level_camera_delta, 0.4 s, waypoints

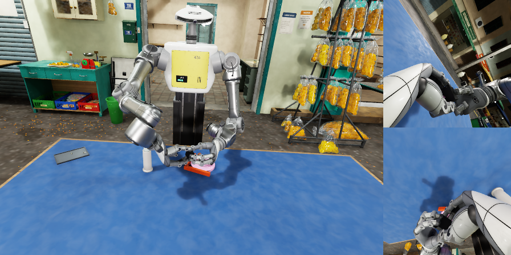R 5 462 717, 88 13 45, -20 98 10, 29, tips 15 27 134, 25 72 136, 7 72 136, -11 46 62. L 20 462 725, -96 -4 -27, -25 -20 95, 29, tips 15 -28 134, 25 -73 135, 7 -73 135, -11 -46 62. Base. Camera 628, 2 43 90, 100 -5 0

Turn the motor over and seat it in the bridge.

R500500500500500500485t501507498i499496499m500496499r500500500 L499500500500500500485t499493498i499503499m500503499r500501501 B500500500
